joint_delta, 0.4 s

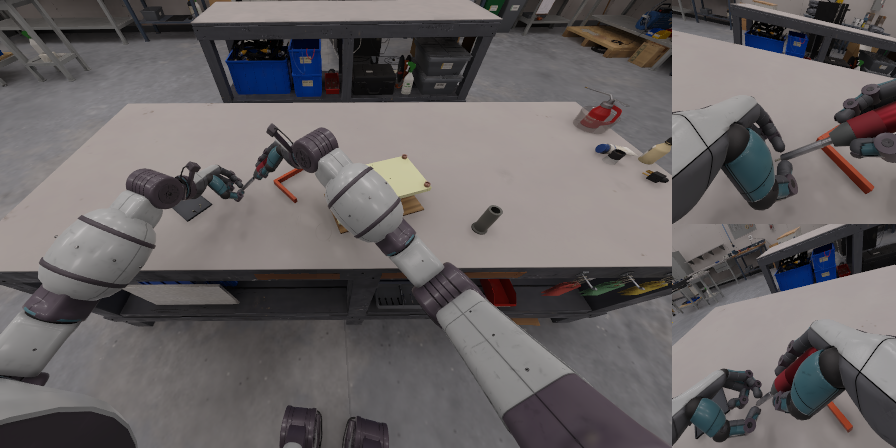R joints 70 3 -48 92 36 -62 67, 725 315 134, -19 73 -65, 98 16 -11, 23, tips 20 35 153, 33 78 155, 8 78 154. L joints 27 48 1 111 50 -54 58, 700 396 55, 26 -59 -76, -88 -47 7, 7, tips 26 -37 134, 26 -76 136, 9 -54 91. Torso joints 418. Base. Head 8 54. Camera 216 10 600, 58 8 -81, 14 -99 0

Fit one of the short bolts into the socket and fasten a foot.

R500500500502499499501485t504527492i498485495m500491497 L498502503502502499500496t498496500i500500499m499500501 B500500500 E499500
